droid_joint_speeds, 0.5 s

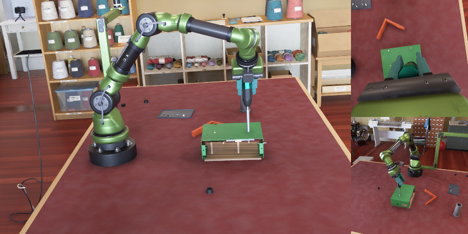R joints 8 32 -9 73 1 104 36, 479 -10 224, 0 49 -87, 100 1 0, 36. Camera 380 -1506 680, -9 94 -34, 99 7 -8

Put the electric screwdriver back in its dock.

[-0.16, -0.02, 0.00, -0.10, 0.02, 0.00, 0.25, 0.72]
